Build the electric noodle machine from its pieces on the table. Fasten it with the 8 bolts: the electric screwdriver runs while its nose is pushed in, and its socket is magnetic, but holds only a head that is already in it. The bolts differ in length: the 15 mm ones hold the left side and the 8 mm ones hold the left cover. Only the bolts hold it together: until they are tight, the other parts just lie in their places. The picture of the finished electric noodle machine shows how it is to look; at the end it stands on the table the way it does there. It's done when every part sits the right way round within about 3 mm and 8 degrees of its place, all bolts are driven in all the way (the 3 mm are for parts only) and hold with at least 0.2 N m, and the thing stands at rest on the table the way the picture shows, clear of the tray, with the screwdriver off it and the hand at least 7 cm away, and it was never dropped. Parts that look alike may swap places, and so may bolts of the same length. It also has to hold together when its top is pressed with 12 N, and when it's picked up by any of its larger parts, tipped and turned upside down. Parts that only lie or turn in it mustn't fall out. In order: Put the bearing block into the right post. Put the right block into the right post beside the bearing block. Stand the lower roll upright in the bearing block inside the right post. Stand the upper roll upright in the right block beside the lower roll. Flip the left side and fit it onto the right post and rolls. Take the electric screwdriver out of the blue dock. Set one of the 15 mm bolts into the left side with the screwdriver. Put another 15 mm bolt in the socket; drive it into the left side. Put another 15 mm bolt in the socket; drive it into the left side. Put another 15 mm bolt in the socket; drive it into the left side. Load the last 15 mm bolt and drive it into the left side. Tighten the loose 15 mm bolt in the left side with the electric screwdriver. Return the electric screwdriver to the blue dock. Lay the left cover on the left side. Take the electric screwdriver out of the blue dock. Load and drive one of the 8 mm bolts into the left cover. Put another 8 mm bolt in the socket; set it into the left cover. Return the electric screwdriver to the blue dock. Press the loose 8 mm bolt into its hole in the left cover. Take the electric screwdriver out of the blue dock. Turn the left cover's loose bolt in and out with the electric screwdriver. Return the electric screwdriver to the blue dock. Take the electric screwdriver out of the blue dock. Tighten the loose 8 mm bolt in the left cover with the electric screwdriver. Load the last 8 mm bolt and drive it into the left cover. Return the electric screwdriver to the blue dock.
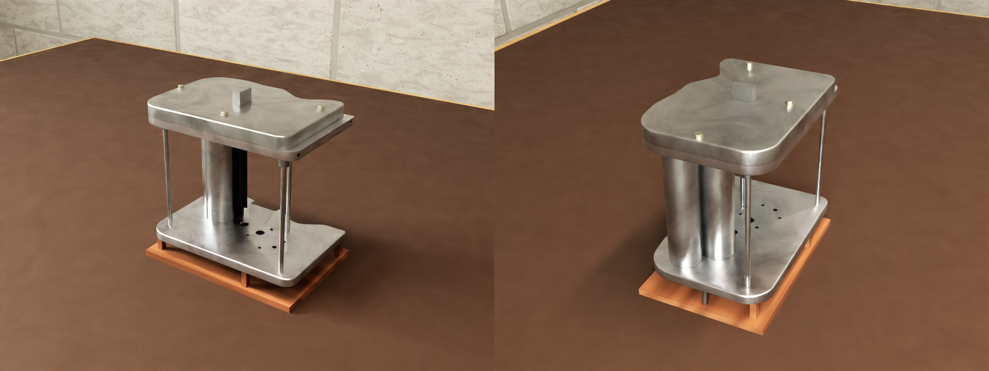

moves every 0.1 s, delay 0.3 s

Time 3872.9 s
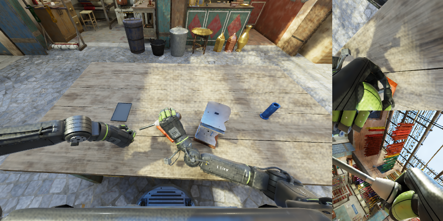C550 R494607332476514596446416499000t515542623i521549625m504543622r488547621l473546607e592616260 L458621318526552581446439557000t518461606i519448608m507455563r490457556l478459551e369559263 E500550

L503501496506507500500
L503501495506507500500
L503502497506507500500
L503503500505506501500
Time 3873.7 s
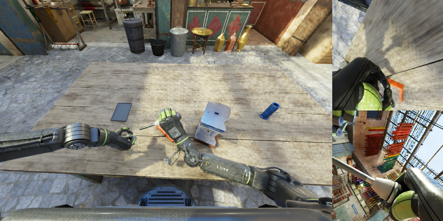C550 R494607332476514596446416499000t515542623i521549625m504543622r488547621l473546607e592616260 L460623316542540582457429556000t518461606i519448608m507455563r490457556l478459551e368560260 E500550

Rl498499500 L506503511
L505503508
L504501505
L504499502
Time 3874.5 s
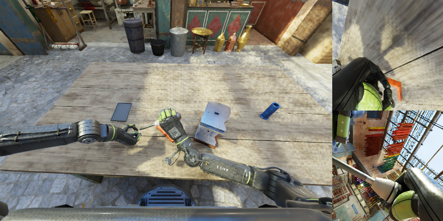C550 R494607332476514596446416499000t515542623i521549625m504543622r488547621l472547608e592616260 L464626323545537581460427556000t518461606i519448608m507455563r490457556l478459551e372563268 E500550

hold
hold
hold
hold
hold
hold
hold
hold
Rl500498499
hold
hold
hold
Rl499499500
hold
hold
hold
hold
hold
hold
hold
hold
hold
hold
hold
hold
hold
hold
hold
hold
hold
hold
hold
hold
hold
Rl499498500
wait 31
Rl500498499
hold
hold
hold
hold
hold
Rl499499500
hold
hold
hold
hold
hold
hold
hold
hold
hold
Li501505496
hold
hold
Lt500497499
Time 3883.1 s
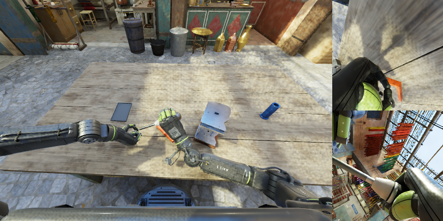C550 R494607332476514596446416499000t515542623i521549625m504543622r488547621l473546608e592616260 L465626323545537581460427556000t518461606i519448608m507455563r490457556l478459551e372563268 E500550

hold
hold
hold
hold
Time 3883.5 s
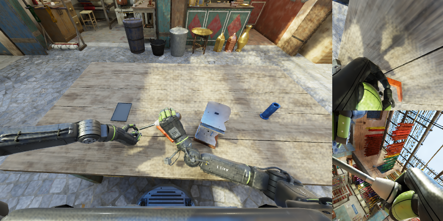C550 R494607332476514596446416499000t515542623i521549625m504543622r488547621l473546608e592616260 L465626323545537581460427556000t518461606i519448608m507455563r490457556l478459551e372563268 E500550

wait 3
L501498499501501502500
L502497498503503505500
L503496497504504505500
L504496498
hold
Li501505497
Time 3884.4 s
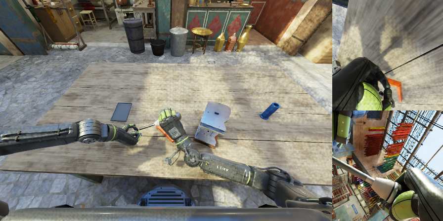C550 R494607332476514596446416499000t515542623i521549625m504543622r488547621l473546608e592616260 L465626323545537581463425555000t518461606i519449608m507455563r490457556l478459551e372563269 E500550

L501499499
Lt500496498
L501498499
hold
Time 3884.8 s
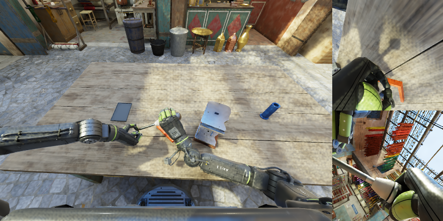C550 R494607332476514596446416499000t515542623i521549625m504543622r488547621l473546608e592616260 L466625322546537581466423554000t518461606i519449608m507455563r490457556l478459551e373563269 E500550

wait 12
Ri497477488
hold
hold
Rt505523490
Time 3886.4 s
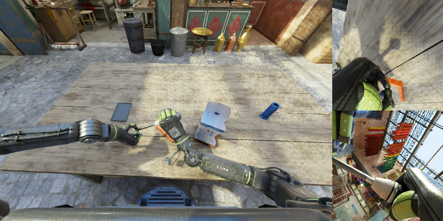C550 R494607332476514596446416499000t515542623i521549625m504543622r488547621l473546608e592616260 L466625322546537581466423554000t518461606i519449608m507455563r490457556l478459551e373562269 E500550

L502499499
L503499499
L503499499
L503498499
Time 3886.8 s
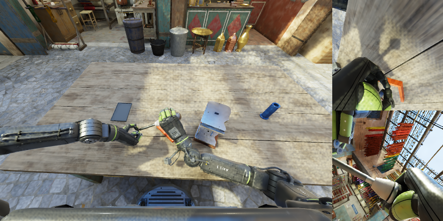C550 R494607332476514596446416499000t515542623i521549625m504543622r488547621l473546608e592616260 L466625322546537581466423554000t518461606i519449608m507455563r490457556l478459551e373562269 E500550

hold
L502498500
L503498500
L503499500
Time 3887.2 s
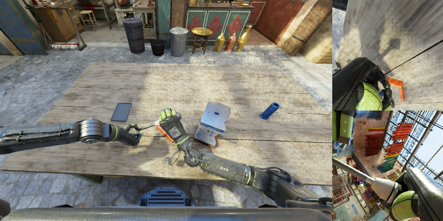C550 R494607332476514596446416499000t515542623i521549625m504543622r488547621l473546608e592616260 L467625322546537581466423554000t518461606i519449608m507455563r490457556l478459551e373563270 E500550

L503499500
hold
L502498500
Ri497477487
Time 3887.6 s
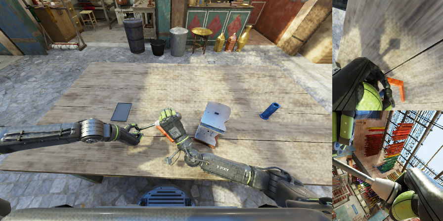C550 R494607332476514596446416499000t515542623i521549625m504543622r488547621l473546608e592616260 L467625323546537581466423554000t518461606i519449608m507455563r490457556l478459551e373563270 E500550

hold
hold
hold
Rt506524489
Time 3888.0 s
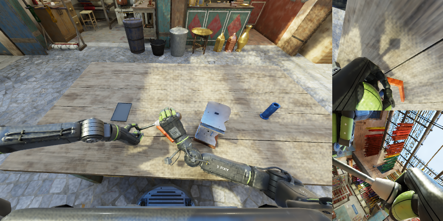C550 R494607332476514596446416499000t515542623i521548625m504543622r488547621l473546608e592616260 L467625323546537581466423554000t518461606i519449608m507455563r490457556l478459551e373563271 E500550

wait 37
Lt499497498
hold
hold
hold
hold
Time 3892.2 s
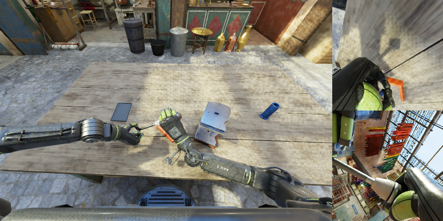C550 R494607332476514596446416499000t515542623i521548625m504543622r488547621l473546608e592616260 L467625323546537581466423554000t518461606i519449608m507455563r490457556l478459551e373563271 E500550

hold
hold
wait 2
Lt499496499
hold
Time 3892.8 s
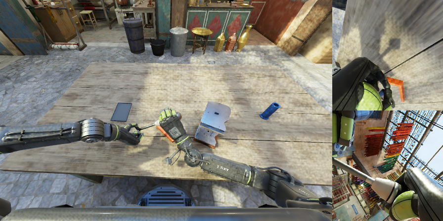C550 R494607332476514596446416499000t515542623i521548625m504543622r488547621l473546608e592616260 L467625323546537581466423554000t518461606i519449608m507455563r490457556l478459551e373563271 E500550

hold
hold
hold
hold
hold
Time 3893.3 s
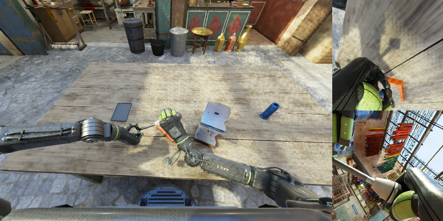C550 R494607332476514596446416499000t515542623i521548625m504543622r488547621l473546608e592616260 L467625323546537581466423554000t518461606i519449608m507455563r490457556l478459551e373563271 E500550

hold
Lt499497499i501504497m500500501r500500501
Lm500500502l501500501
L502498499498498502500r500500502
Rl499498499 L501499499496494505500
L501499499495491507500l500500501
L500499498495490508500m500500501
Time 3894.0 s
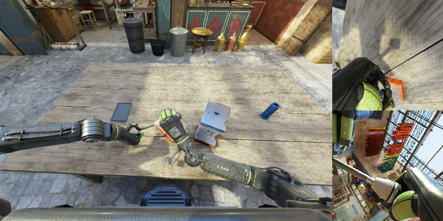C550 R494607332476514596446416499000t515542623i521548625m504543622r488547621l473546608e592616260 L467625323546537581466423554000t517461606i519449608m507455564r490457557l478459551e373563271 E500550

L500498498497493506500
Lt500497499
hold
hold
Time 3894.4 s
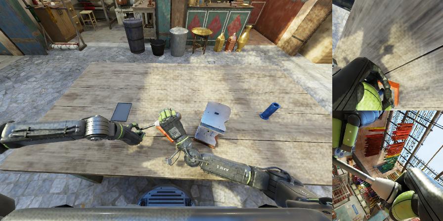C550 R494607332476514596446416499000t515542623i521548625m504543622r488547621l473546608e592616260 L467626323534546582466424556000t517461606i519449608m507455565r490457558l478459552e376564276 E500550

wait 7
Lt501497499
Rl498499500
hold
hold
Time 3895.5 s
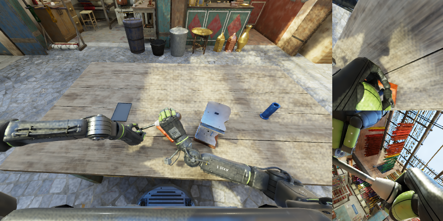C550 R494607332476514596446416499000t515542623i521548625m504543622r488547621l473546608e592616260 L466625323531547583467424556000t517461606i519449608m507455565r490457558l478459553e377564277 E500550

Ri497478488
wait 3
Rl499498499
hold
L501498499498498502500
L501498499496494504500
L502498499496492506500e512497518
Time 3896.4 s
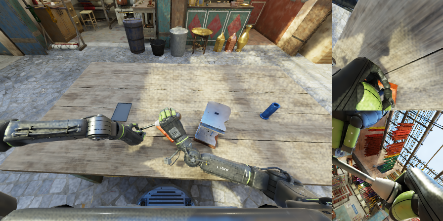C550 R494607332476514596446416499000t515542622i522548625m504543622r488547621l473547608e592616260 L466625323531547583467424556000t517461606i519449608m507455565r490457558l478459553e377564277 E500550

Re501500500 L502498499495491507500
L502498498496493506500
hold
hold
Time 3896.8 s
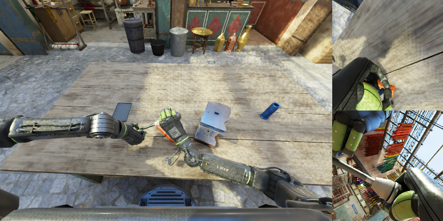C550 R494607332476514596446416499000t515542622i522548625m504543622r488547621l473546607e592617260 L466626323520553582467425557000t517461606i519449608m507455565r490457558l478459553e381562283 E500550

hold
hold
hold
hold
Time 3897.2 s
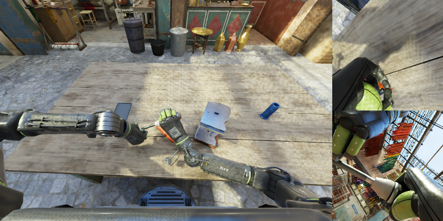C550 R494607332476514596446416499000t515542622i522548625m504543622r488547621l473546607e592616260 L466625322514556582467425557000t518461606i519449608m507455565r490457558l478459553e383562285 E500550

hold
L501499499
hold
hold
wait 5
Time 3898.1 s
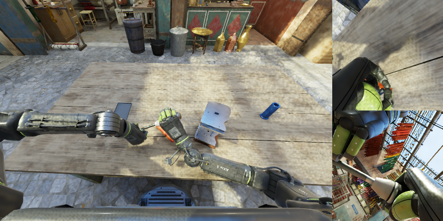C550 R494607332476514596446416499000t515542622i522548625m504543622r488547621l473546607e592616260 L466625322514556582467425557000t518461606i519449608m507455565r490457558l478459553e383562285 E500550

hold
hold
hold
hold
hold
hold
hold
hold
hold
hold
hold
hold
hold
hold
hold
Ri497477487
hold
hold
hold
hold
hold
hold
hold
hold
hold
hold
hold
hold
Rt507524489
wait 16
Rl498499500
hold
hold
hold
hold
hold
hold
hold
hold
hold
hold
Rl499498500
hold
hold
hold
hold
hold
Rl500498499
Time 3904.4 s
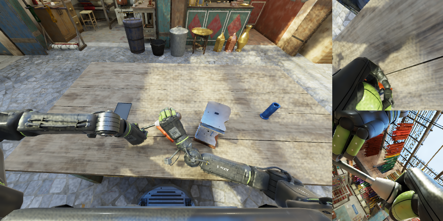C550 R494607332476514596446416499000t515542623i521548625m504543622r488547621l473546608e592616260 L466625322515556582467425557000t518461606i519449608m507455565r490457558l478459553e383562285 E500550

Rt506524489 L500499499
hold
Rt506524490
hold
hold
Rt506524489l499499500
hold
hold
hold
hold
hold
hold
hold
hold
hold
hold
hold
hold
hold
hold
hold
hold
hold
Rl499498499
hold
hold
hold
hold
Rl498499500
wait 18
Lt501496498
hold
hold
hold
hold
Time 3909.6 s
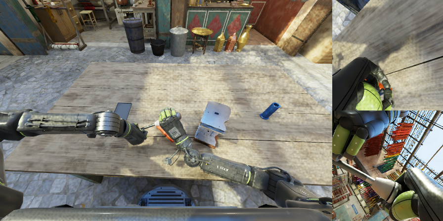C550 R494607332476514596446416499000t515542623i521548625m504543622r488547621l473547608e592616260 L466625322514556582467425557000t518461606i519449608m507455565r490457558l478459553e383562285 E500550

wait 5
Rl499498500
hold
hold
hold
hold
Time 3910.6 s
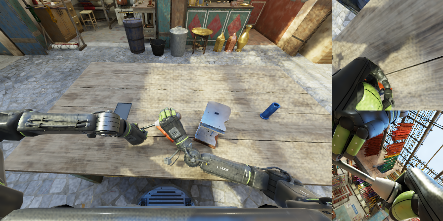C550 R494607332476514596446416499000t515542623i521548625m504543622r488547621l472547608e592616260 L466625322514556582467425557000t518461606i519449608m507455565r490457558l478459553e383562285 E500550

hold
hold
Lt500497498
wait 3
Li501503498
hold
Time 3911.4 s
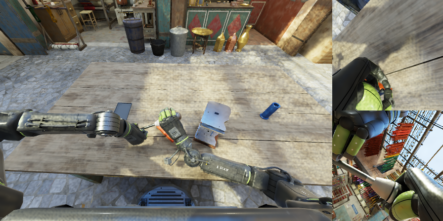C550 R494607332476514596446416499000t515542623i521548625m504543622r488547621l473546608e592616260 L466625322514556582467425557000t518461606i519449608m507455565r490457558l478459553e383562285 E500550

Lt500496498
Li500504497m500500499r500500499
Lm500500498l500500499
Rl500498499 Lr500500498
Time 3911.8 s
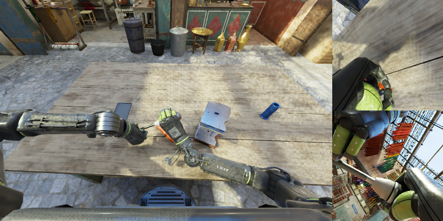C550 R494607332476514596446416499000t515542623i521548625m504543622r488547621l473546608e592616260 L466625322514556582467425557000t518461606i520449608m507455565r490457558l478459553e383562285 E500550

Ll500500499
Lm500500499
hold
Rl499499500
hold
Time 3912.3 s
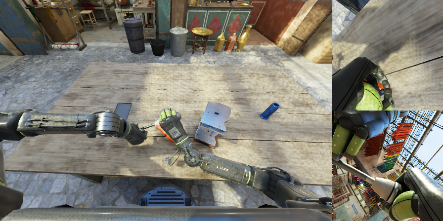C550 R494607332476514596446416499000t515542623i521548625m504543622r488547621l473546607e592616260 L466625322514556582467425557000t518461606i519449608m507455563r490458556l478459551e383562285 E500550

hold
hold
hold
hold
hold
hold
Rl499499499
hold
hold
hold
hold
hold
hold
Rl498499500
hold
hold
hold
hold
hold
hold
Rl499498500
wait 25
Rl500498499
Lt499496499
hold
Li501505497
Rl499499500
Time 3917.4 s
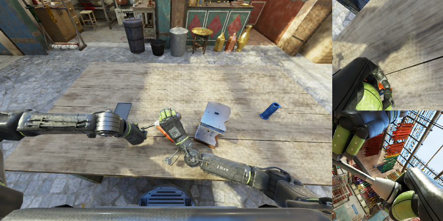C550 R494607332476514596446416499000t515542623i521548625m504543622r488547621l473546608e592616260 L466625322514556582467425557000t518461606i519449608m507455563r490458556l478459551e383562285 E500550

hold
Rl498499500
hold
hold
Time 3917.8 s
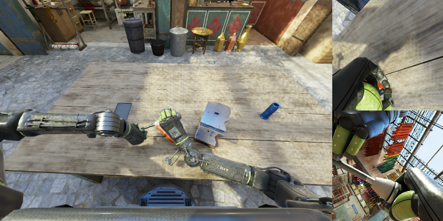C550 R494607332476514596446416499000t515542623i521548625m504543622r488547621l473546607e592616260 L466625322514556582467425557000t518461606i519448608m507455563r490458556l478459551e383562285 E500550

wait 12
Rl499498499
hold
hold
hold
hold
hold
hold
hold
hold
hold
hold
Rl498499500 L500500499
L499500499501501499500
L497501499502503497500
L496501499504507495500
L497501499506510493500
